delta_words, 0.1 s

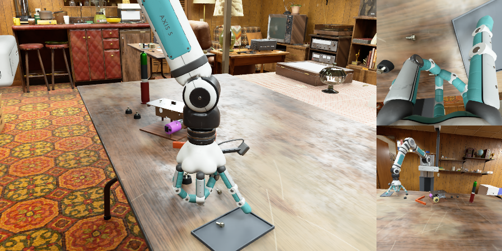R 29 416 636, 0 100 0, -63 0 -78, 3, tips 0 -10 132, 101 -33 139, 5 5 132, -7 10 133, -100 -33 139. Base. Camera 437, 0 35 94, 100 0 0

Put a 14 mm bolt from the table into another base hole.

R up 24 ccw 9 tipleft 1 close 3t500501499i504499497m499501500r503496497l500500500 B500500500
